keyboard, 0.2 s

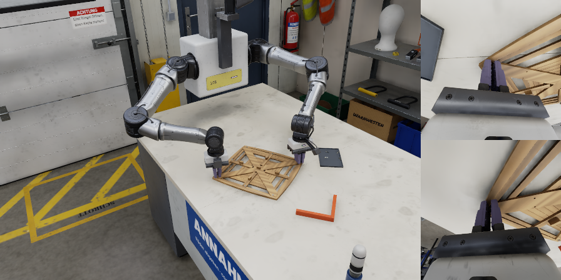R -26 871 1202, 0 100 0, 99 0 15, 6. L 335 866 1269, 0 100 0, -96 1 -26, 5. Base. Camera 896, -3 51 86, 100 6 0

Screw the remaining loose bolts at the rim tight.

R> e24 x1 L> e25
